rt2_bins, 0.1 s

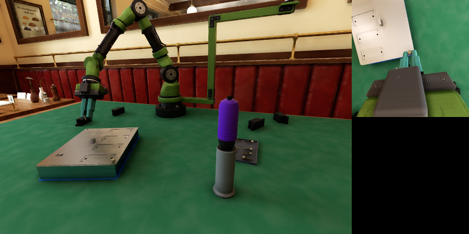R 391 -167 94, 50 18 -85, 35 -94 0, 11. Camera 831 410 283, -86 -40 -31, -40 91 -4

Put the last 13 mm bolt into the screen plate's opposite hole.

0 128 128 127 128 128 128 255
